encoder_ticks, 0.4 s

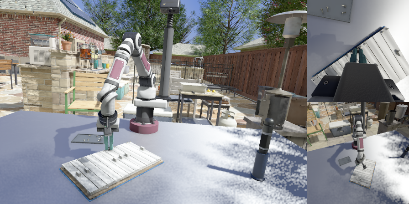R joints 15 48 95 -26 66 144, 339 -120 35, -34 -4 -94, -15 99 1, 6. Camera 1064 57 396, -98 -1 -21, -3 100 7
2217,2594,3128,1748,2797,3690,6

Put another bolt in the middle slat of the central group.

2217,2595,3128,1749,2795,3691,21
